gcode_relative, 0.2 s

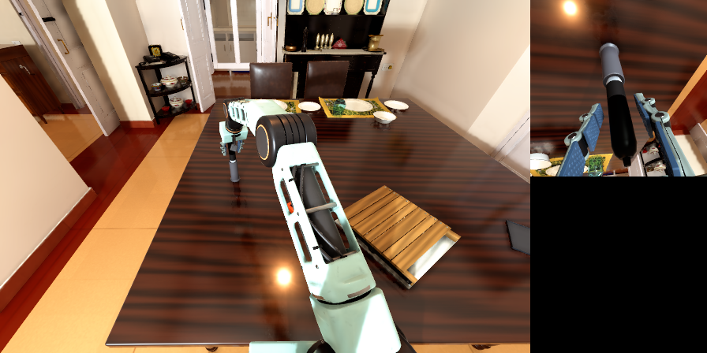R 781 278 172, 46 19 -87, -37 93 1, 53. Base. Camera 4 134 688, 75 -1 -66, -1 -100 0

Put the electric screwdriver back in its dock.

G91 G1 X-0.4 Y0.0 Z-0.7 A0.0 B0.0 C0.0 S52.2
